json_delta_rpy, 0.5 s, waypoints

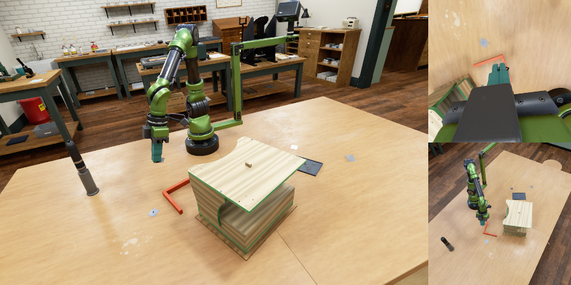R 275 -236 937, 4 -25 -97, -99 -15 0, 3. Camera 957 -238 1350, -83 26 -50, 35 93 -9

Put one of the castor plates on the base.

{"arm": {"position": {"x": 115.9, "y": 66.3, "z": 63.0}, "rotation": {"roll": 0.4, "pitch": -0.1, "yaw": 30.5}, "grip": 0.00}}
